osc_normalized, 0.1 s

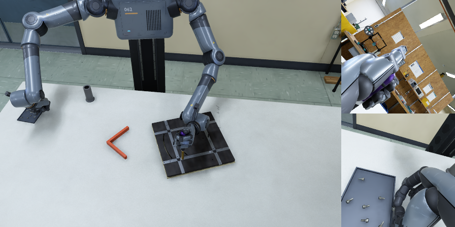R 351 -556 24, -5 -26 -96, -83 55 -11, 0, tips 17 39 108, 24 50 109, 6 44 68, -13 42 60. L 692 88 187, 26 -94 23, -93 -30 -19, 0, tips 70 -93 79, 25 -47 84, 6 -37 74, -13 -38 73. Base. Camera 1411 43 1087, -69 5 -73, 7 100 0

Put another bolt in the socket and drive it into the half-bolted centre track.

[0.025, 0.082, 0.017, -0.056, 0.006, -0.144, 1.00, 0.000, 0.000, 0.000, 0.000, 0.000, 0.000, 0.000, 0.000, 0.000, 0.000, 0.000, 0.000, -0.004, -0.002, 0.045, 0.000, 0.000, 0.000, 1.00, 0.000, 0.000, 0.000, 0.000, 0.000, 0.000, 0.000, 0.000, 0.000, 0.000, 0.000, 0.000, 0.000, 0.000, 0.000]
